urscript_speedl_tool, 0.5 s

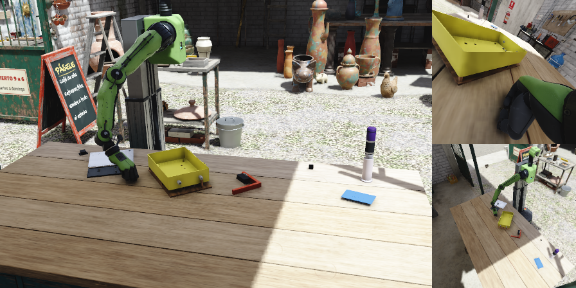R -394 836 1720, 7 100 6, 77 -2 -63, 2, tips 17 35 105, 18 59 107, 6 43 74, -10 40 66. Base. Camera 1590, -1 37 93, 100 3 0

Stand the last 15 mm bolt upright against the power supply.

speedl(in_tool([-0.001, 0.000, 0.006, 0.00, 0.00, 0.00]), a=5)
rq_move(255)
set_thumb([0.000, 0.008, -0.002])
set_index([0.001, -0.007, -0.002])
set_middle([0.000, 0.000, -0.008])
set_ring([0.000, 0.000, -0.009])
set_base([0.000, 0.000, 0.000])
